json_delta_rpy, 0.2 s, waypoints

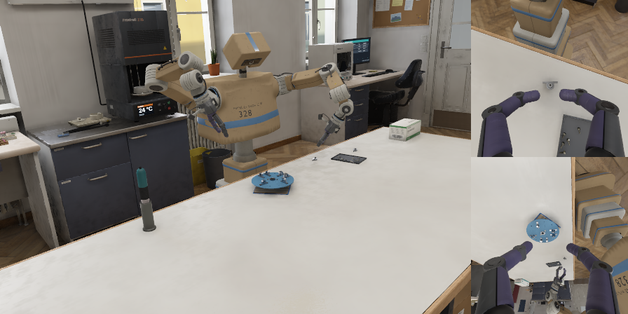R 351 -399 275, 10 43 -90, -97 25 1, 56, tips 0 -36 146, 0 36 146. L 360 189 83, -51 -21 -83, -40 92 1, 28, tips 0 23 130, 0 -22 131. Base. Camera 1536 -1277 643, -75 59 -31, 64 77 -7

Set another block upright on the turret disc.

{"right": {"position": {"x": -0.5, "y": 0.5, "z": 0.5}, "rotation": {"roll": -0.1, "pitch": 0.0, "yaw": 0.0}, "grip": 0.45, "index": {"index_x": 0.0, "index_y": 0.3, "index_z": 0.0}}, "left": {"position": {"x": -0.2, "y": -2.1, "z": -24.0}, "rotation": {"roll": -0.9, "pitch": 0.9, "yaw": -0.2}, "thumb": {"thumb_x": 0.0, "thumb_y": -0.3, "thumb_z": 0.0}, "index": {"index_x": 0.0, "index_y": -0.1, "index_z": -0.1}}, "base": {"forward": 0.0, "left": 0.1, "turn_left": 0.0}}
